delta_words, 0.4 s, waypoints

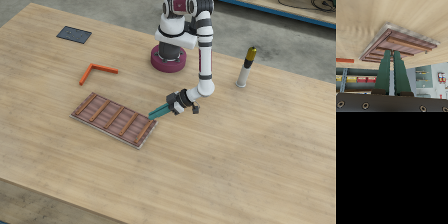R 23 966 827, -75 66 -3, -1 -5 -100, 6. Camera 1781, 7 75 66, 100 -9 0

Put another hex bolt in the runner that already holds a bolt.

R right 2 down 6 near 2 ccw 1 close 6
